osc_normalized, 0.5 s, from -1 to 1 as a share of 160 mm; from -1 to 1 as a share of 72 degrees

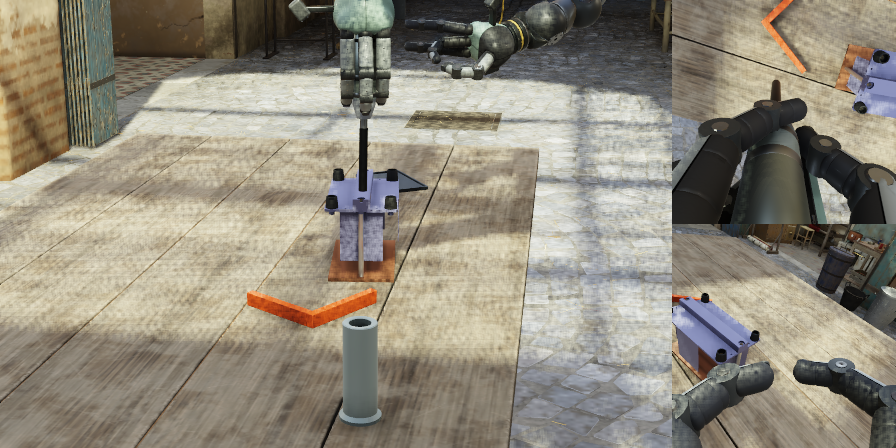R 394 -225 283, 75 62 -23, 66 -66 36, 12, tips 0 -16 129, 23 102 129, 0 14 131, -23 103 129. L 441 236 309, 0 -1 -100, 24 -97 1, 24, tips 0 15 144, 23 6 144, 0 -27 149, -23 6 143. Camera 193 1647 568, 19 -94 -29, -98 -20 -1

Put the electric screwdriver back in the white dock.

[0.000, 0.002, 0.001, 0.000, 0.000, 0.000, 0.80, 0.000, 0.000, 0.000, 0.000, 0.000, 0.000, 0.000, 0.000, 0.000, 0.000, 0.000, 0.000, -0.087, 0.671, -0.100, -0.001, -0.005, 0.458, 0.86, 0.000, 0.000, 0.000, 0.000, 0.000, 0.000, 0.000, 0.000, 0.000, 0.000, 0.000, 0.000]
